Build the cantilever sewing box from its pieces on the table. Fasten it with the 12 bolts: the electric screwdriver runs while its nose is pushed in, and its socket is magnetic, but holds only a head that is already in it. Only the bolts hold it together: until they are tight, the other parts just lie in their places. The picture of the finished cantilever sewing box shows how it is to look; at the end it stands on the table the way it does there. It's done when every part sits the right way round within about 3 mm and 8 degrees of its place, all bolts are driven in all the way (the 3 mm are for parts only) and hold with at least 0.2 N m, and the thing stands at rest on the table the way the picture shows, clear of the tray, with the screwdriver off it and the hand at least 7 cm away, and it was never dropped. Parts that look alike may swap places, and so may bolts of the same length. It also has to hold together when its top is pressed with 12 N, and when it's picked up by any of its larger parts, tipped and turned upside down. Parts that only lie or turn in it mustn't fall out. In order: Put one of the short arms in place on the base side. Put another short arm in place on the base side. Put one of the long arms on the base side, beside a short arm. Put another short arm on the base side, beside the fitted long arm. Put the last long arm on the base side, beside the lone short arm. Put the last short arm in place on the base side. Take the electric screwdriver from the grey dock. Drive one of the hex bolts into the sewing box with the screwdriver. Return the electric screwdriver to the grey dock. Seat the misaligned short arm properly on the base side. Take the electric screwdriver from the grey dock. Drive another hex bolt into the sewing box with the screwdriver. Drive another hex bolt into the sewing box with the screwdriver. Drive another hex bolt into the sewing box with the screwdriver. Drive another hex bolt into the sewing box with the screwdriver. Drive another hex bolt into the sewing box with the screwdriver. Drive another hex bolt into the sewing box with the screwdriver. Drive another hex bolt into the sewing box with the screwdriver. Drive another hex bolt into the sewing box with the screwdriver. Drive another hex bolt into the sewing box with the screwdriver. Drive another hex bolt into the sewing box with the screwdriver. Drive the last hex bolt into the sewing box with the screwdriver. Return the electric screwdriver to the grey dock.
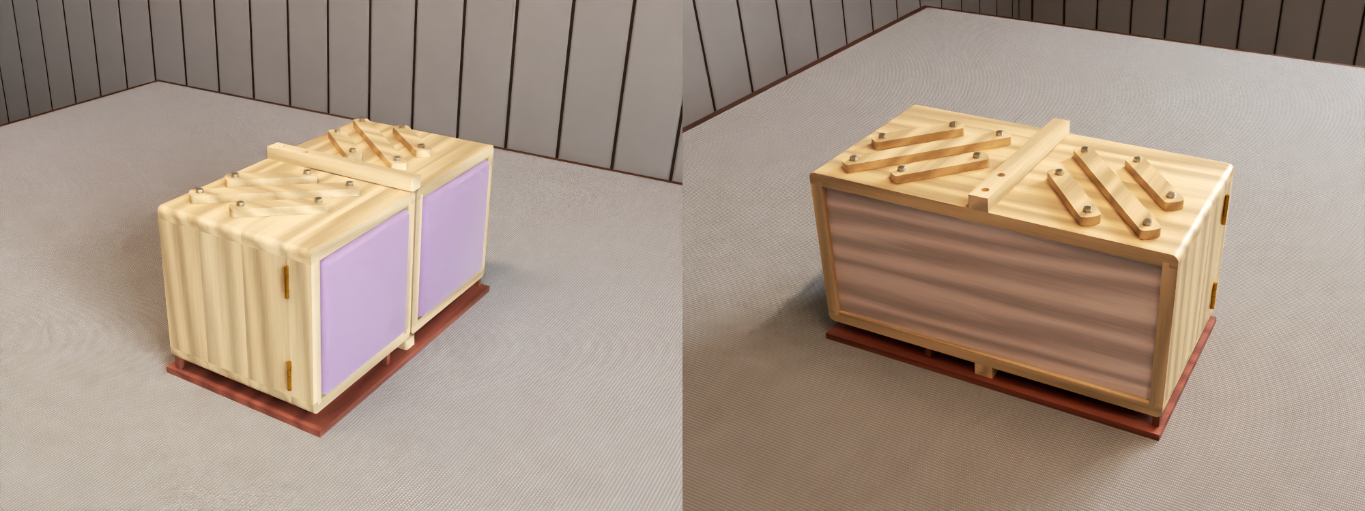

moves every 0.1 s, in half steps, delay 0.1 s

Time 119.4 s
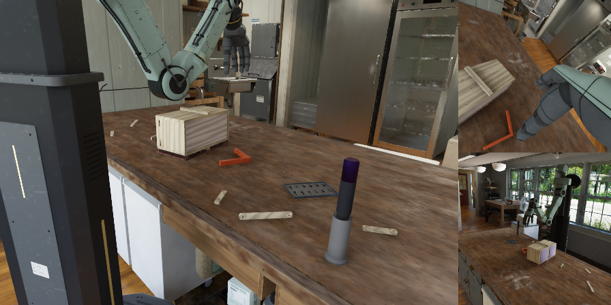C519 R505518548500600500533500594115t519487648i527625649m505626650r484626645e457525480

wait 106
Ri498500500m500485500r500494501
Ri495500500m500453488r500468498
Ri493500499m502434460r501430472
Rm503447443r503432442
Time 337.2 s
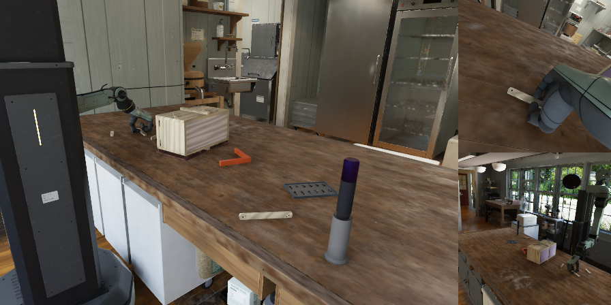C519 R389607636487597522586500551003t522539628i524569631m508552584r487549575e325553533

R500496500m500500496r500501497
R500488500m500500496r500501497
R500480500m500500497r500501497
R500476500m500501497r500501497
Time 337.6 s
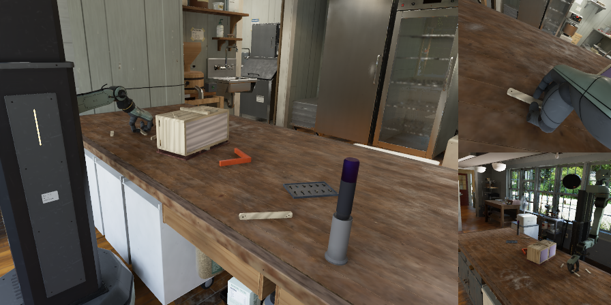C519 R389606636487597522586500551002t522539628i524569631m508552579r487550571e325553533

R500478500
R502486501m500501498r500502499
hold
R500500500
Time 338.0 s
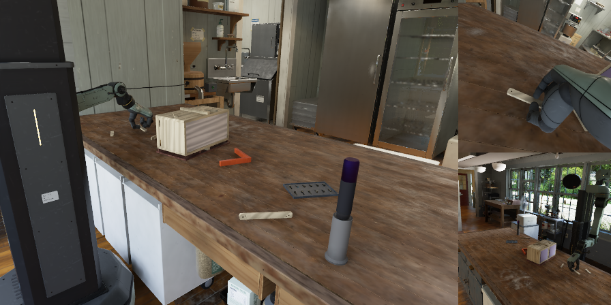C519 R390601636487597522586500551003t522539628i524569631m508553576r487551568e325553533

hold
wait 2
Rt501504498
hold
hold
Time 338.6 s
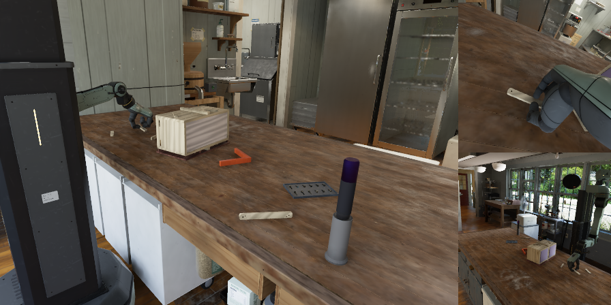C519 R390601636487597522586500551003t522539628i524569631m508554575r487552568e325553533

hold
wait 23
R501496498
R504488490500502500500
R508474479501506503500
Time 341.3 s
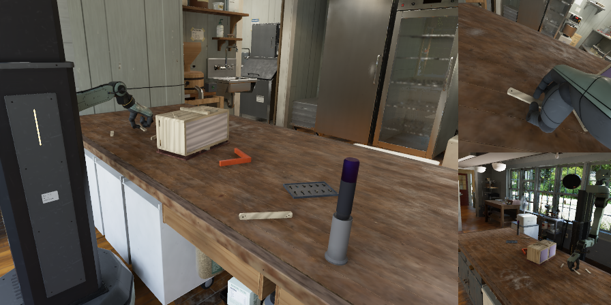C519 R390601635487597522586500551003t523539628i524569631m508554575r487552568e325553533

R511456467501508503500
R517442458501510503500
R520434453500512504500
R521428452500512504500
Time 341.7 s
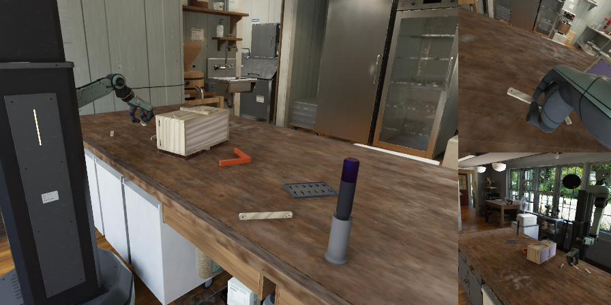C519 R393590628487596524589501545003t523539628i524569631m508554575r487552568e324554530

R520426456500512504500
R520426456500512504500
R520428453500512504500
R519430451500512504500
